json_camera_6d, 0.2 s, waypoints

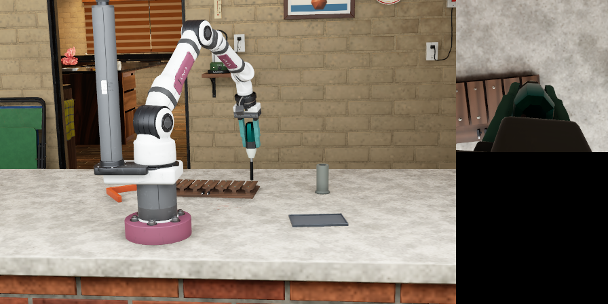R 77 -29 1982, 13 89 43, 93 4 -37, 33. Camera 487, -2 -98 -18
{"arm": {"position": [0.077, -0.029, 1.982], "rotation": [0.345, -0.450, 0.824, 0.929, 0.042, -0.366], "gripper": 0.033}}

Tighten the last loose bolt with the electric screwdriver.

{"arm": {"position": [0.077, -0.027, 1.982], "rotation": [0.344, -0.451, 0.824, 0.930, 0.040, -0.367], "gripper": 0.000}}
